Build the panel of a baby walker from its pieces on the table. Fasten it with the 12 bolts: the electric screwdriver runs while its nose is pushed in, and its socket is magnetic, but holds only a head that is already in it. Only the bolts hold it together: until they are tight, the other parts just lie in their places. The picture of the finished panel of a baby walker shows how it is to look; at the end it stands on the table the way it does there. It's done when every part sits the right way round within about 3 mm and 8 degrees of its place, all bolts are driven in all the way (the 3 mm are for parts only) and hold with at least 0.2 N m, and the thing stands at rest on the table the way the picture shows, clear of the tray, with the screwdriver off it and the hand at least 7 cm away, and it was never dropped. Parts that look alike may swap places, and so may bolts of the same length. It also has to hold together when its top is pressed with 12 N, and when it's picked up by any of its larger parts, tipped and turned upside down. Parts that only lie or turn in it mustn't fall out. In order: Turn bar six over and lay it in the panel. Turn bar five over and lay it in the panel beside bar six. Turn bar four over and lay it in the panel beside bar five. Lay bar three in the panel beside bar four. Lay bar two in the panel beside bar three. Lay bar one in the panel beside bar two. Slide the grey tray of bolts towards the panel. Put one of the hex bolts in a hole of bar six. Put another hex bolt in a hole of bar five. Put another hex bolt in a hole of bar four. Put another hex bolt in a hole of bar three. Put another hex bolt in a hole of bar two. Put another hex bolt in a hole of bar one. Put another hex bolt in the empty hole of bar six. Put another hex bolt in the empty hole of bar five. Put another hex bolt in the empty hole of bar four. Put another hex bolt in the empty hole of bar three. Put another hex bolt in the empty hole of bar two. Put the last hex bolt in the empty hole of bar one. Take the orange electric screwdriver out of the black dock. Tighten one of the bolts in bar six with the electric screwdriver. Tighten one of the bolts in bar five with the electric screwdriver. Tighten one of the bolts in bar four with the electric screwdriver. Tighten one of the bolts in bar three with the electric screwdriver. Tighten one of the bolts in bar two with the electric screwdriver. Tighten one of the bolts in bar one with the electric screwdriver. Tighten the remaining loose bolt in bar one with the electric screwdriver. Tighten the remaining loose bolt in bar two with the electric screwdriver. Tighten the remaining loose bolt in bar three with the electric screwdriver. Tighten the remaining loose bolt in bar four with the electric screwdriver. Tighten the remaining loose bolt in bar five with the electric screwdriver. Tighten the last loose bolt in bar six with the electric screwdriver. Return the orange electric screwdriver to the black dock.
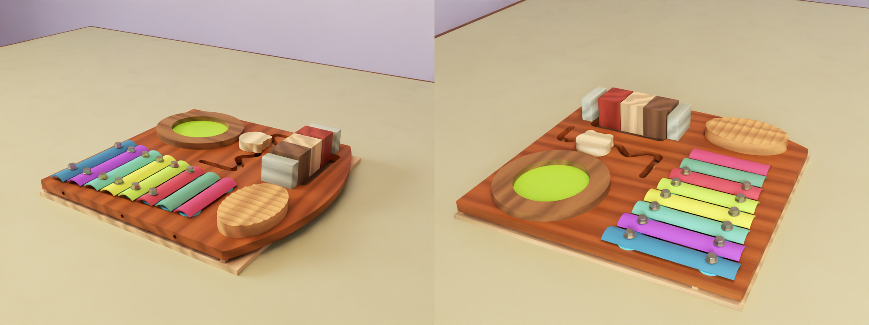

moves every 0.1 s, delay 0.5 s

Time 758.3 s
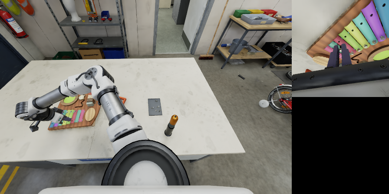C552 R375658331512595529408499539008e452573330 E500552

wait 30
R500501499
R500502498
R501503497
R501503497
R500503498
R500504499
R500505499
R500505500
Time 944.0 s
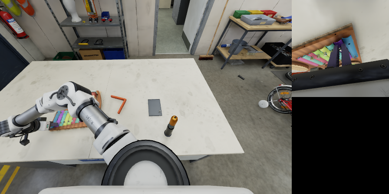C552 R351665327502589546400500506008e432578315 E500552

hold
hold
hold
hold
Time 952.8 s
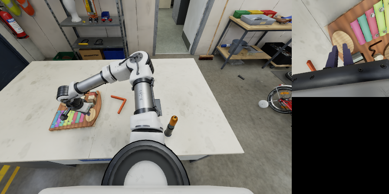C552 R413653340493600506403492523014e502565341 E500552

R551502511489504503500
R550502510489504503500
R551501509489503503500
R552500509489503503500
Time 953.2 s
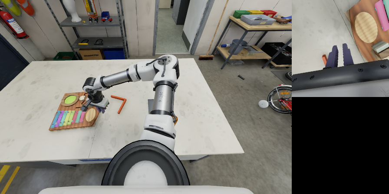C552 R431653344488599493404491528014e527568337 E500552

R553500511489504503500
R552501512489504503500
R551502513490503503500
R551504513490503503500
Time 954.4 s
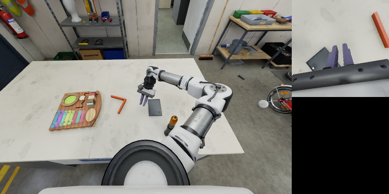C552 R496655358469583453412494547014e563582313 E500552

R532514501493502501500
R516518498495501501500
R504518496
R499513496
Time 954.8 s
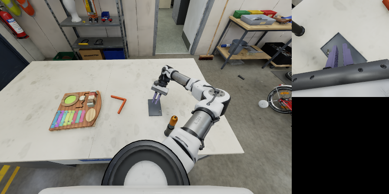C552 R517658363462573442415497552014e562588314 E500552

R498507497
R499502499
hold
hold
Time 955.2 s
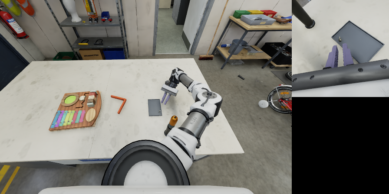C552 R529663363458566437417500555014e559594315 E500552

hold
hold
hold
hold
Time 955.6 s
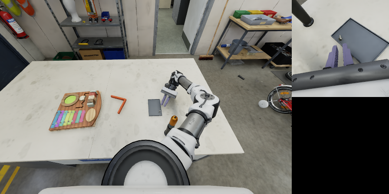C552 R529666362459566437416500555014e559595315 E500552

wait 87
R496502496
R492504491
R489507486e508499492
R489508485
R492508488
R495507492
R497504495
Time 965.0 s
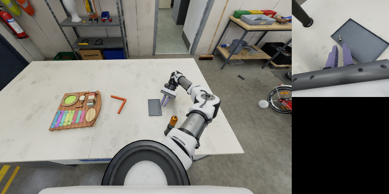C552 R527667360459566437416500555014e560595314 E500552

R499503497
hold
R500501500499501500497
R500501500
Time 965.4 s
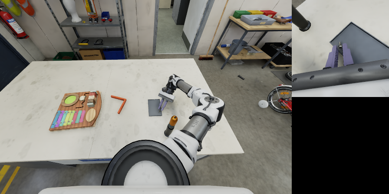C552 R523670355459566437416500555014e562596311 E500552

R500501500500500500500
R499501498
R498501497
hold
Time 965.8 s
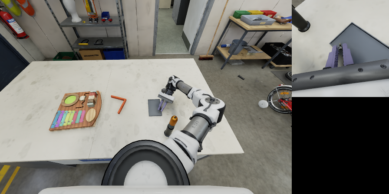C552 R523671355459566437417500555014e563596311 E500552

R499501498
hold
hold
R500500500500500500497
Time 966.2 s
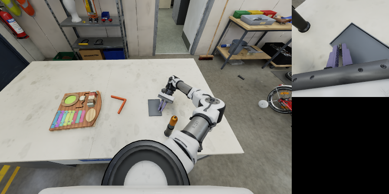C552 R523671354459566437417500555011e563596310 E500552

hold
hold
R500500500500500500504
hold
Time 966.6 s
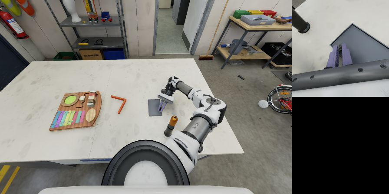C552 R522671353459566437417500555011e563596310 E500552

hold
hold
hold
hold
hold
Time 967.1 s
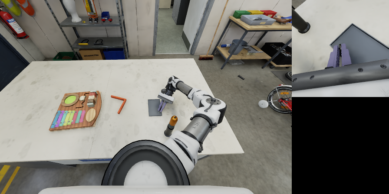C552 R522671353459566437417500555008e563596310 E500552

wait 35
R500496500
R500490500
R500479500
R500468500
R501461500
R502457499
R501461499
R500472500e504482498
R499484501
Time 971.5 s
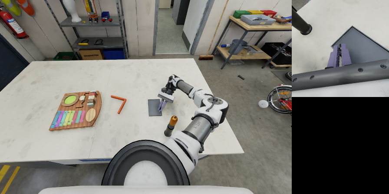C552 R522665353459566437417500555008e566592308 E500552

hold
hold
hold
hold
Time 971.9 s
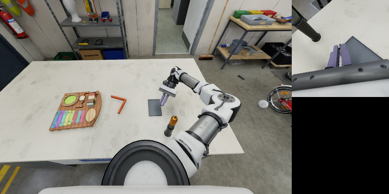C552 R523648353459566437417500555008e568583307 E500552

hold
B499503500
B497508500
B494513500
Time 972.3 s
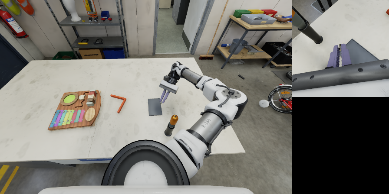C552 R523643353459566437417500555008e568579307 E500552

B492518500
B491522500
B490527500
B488530500
B486534500
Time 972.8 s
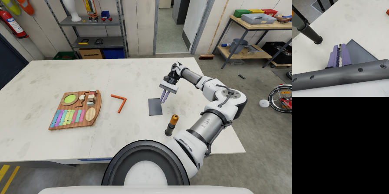C552 R523644353458566437417500555008e567579306 E500552

R500499499 B485536500
B484539499
B483541499
B482543500
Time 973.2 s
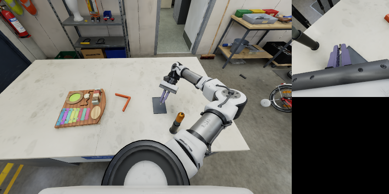C552 R523644353458566437417500555008e567579306 E500552

B482545500
B482545500
B482545500
B482545500
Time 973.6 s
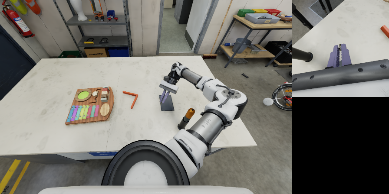C552 R523643353459566437417500555008e566579306 E500552

B482544500
B482542500
B483540500
B485538499
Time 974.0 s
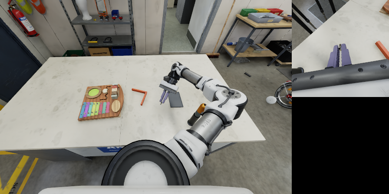C552 R523643353459566437417500555008e566579306 E500552

B486536500
B487532500
B488528500
B490524500
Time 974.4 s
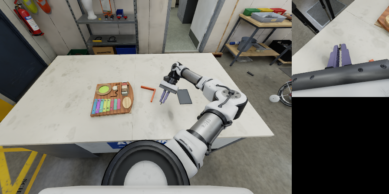C552 R523643353459566437417500555008e567579306 E500552

B492520500
B494516500
B495511500
B497506500
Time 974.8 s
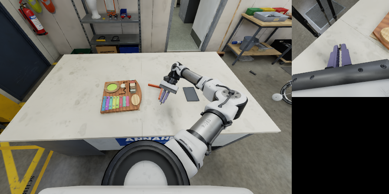C552 R523643353459566437417500555008e568579306 E500552

hold
hold
hold
hold
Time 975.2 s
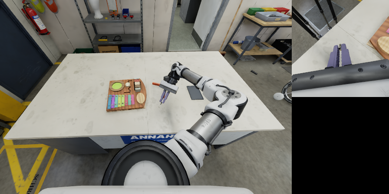C552 R523643353459566437417500555008e568579306 E500552

hold
hold
hold
hold
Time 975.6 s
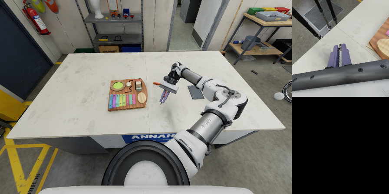C552 R523643353459566437417500555008e569579307 E500552

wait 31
R498500500501500500500
R491501501504499499500
R482503501508497497500
R470505501512495496500
R462506501515495495500
R459506501517495495500
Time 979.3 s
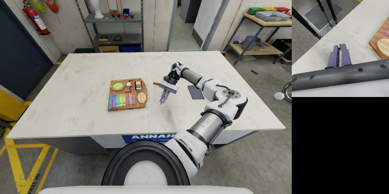C552 R522643353459566437417500555008e569579306 E500552

R459505502518494495500
R458505503518494495500e491485510
R458504504517494494500
R458504504517494494500
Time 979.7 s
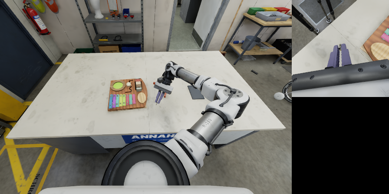C552 R511645354466577446413497550008e568577307 E500552

R459504503518494495500
R459504503518494495500
R458504504517494495500
R458503504517494495500
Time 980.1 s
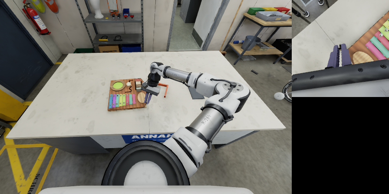C552 R494647355477591465409493540008e565570311 E500552

R458503504517494495500
R457503503518494495500
R456503503518494494500
R456503504518494494500
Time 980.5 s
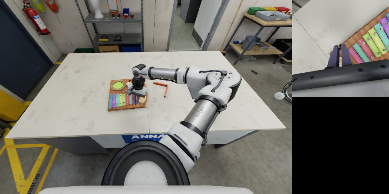C552 R476649357487598488405491530008e557564318 E500552

R455502504517494495500
R456503503517494495500
R458504502517494495500
R465507503515495495500
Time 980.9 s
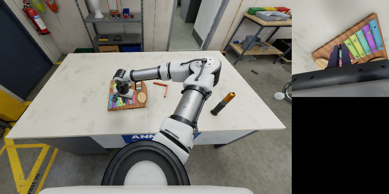C552 R458650358495599512402493519008e542559328 E500552

R474510503511496496500
R485512502506498498500
R495512500
hold
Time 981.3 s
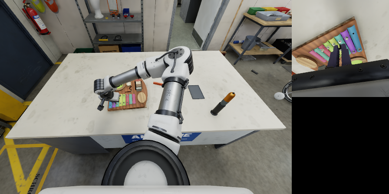C552 R440651360501593536400497509008e521557337 E500552

hold
R500500500
hold
hold
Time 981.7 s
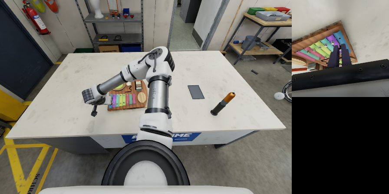C552 R433656361503589546400500506008e510561340 E500552

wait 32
R500502500
R499504500
R499506500
R499506500
R500506500
R500506500
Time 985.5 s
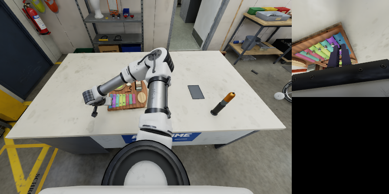C552 R433656361503589545400500506008e510561340 E500552

R500504499
R500503499
hold
R500502500
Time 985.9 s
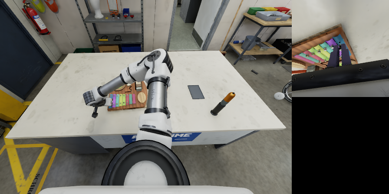C552 R432659361503589545400500506008e509563340 E500552

hold
R500503500500500500500
R500500500
hold
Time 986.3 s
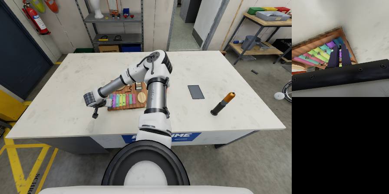C552 R432660361503589546400500506008e509564340 E500552

hold
hold
hold
hold
hold
